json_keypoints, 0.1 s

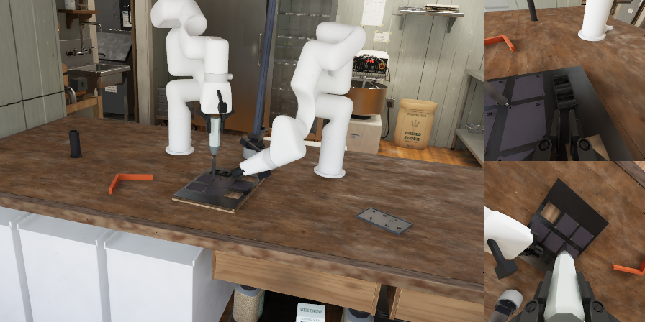R 385 -58 233, 0 1 -100, 54 -84 -1, 34. L 308 14 46, -26 -80 -55, -95 31 0, 12. Camera 1652 373 604, -91 -24 -35, -27 96 5
{"right": {"points": [384.9, -58.3, 353.1, 370.4, -35.0, 233.2, 399.4, -80.1, 232.9]}, "left": {"points": [338.8, 110.1, 111.5, 292.6, 19.3, 45.9, 323.1, 9.5, 45.9]}}

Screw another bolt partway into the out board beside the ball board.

{"right": {"points": [384.7, -58.5, 350.1, 379.4, -49.1, 230.1, 390.3, -65.9, 230.0]}, "left": {"points": [338.9, 110.0, 110.5, 292.6, 19.4, 44.9, 323.1, 9.5, 44.9]}}
